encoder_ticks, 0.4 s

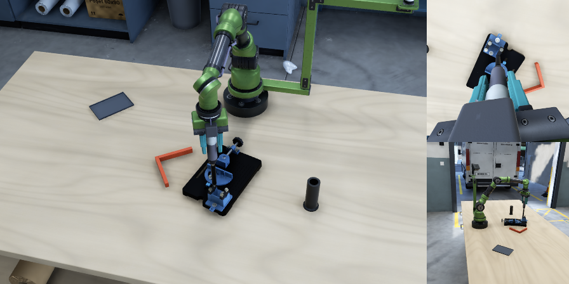R joints -2 28 -2 70 -27 96 -50, 487 9 241, 3 1 -100, 36 -93 0, 34. Camera 1487 334 1287, -68 -22 -70, -26 97 -5
2025,2367,2027,2850,1737,3138,1479,34

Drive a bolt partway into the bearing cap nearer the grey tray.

2026,2363,2027,2864,1745,3117,1488,0
